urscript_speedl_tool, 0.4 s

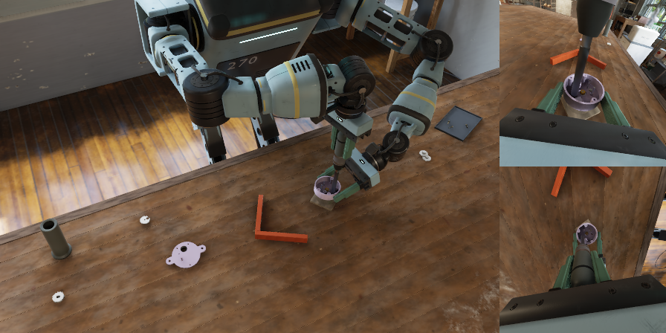R 228 768 808, 2 100 1, -59 0 81, 30. L 222 924 822, -84 34 -41, -44 0 90, 68. Base. Camera 1727, 1 72 70, 100 -1 0

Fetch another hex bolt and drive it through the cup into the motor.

speedl(in_tool([0.000, 0.000, 0.001, 0.00, 0.00, 0.00]), a=5) # right
rq_move(255) # right
speedl(in_tool([0.000, 0.000, 0.000, 0.00, 0.00, 0.00]), a=5) # left
rq_move(112) # left
set_base([0.000, 0.000, 0.000])
